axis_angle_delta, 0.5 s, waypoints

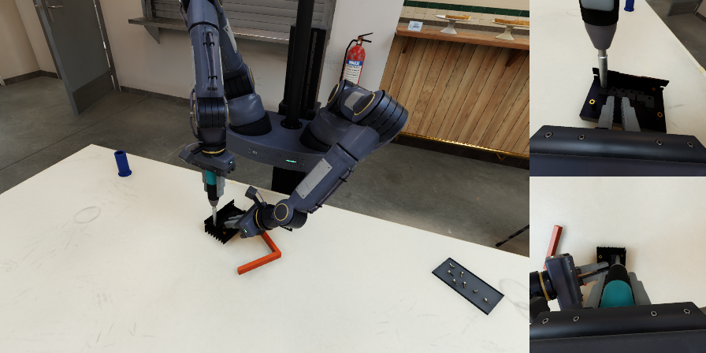R 467 -92 919, 3 0 -100, -18 -98 -1, 33. L 453 -48 795, -14 -81 -56, -98 18 0, 11. Base. Camera 1037 223 1420, -78 -24 -57, -33 94 6

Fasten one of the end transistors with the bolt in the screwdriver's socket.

right position: 0.0 0.0 -0.8; rotation: -0.07 0.63 0.78 0.6; gripper: 0.0
left position: 0.0 0.1 -0.5; rotation: 0.95 0.13 0.29 1.2
base: 0.0 0.1 0.0
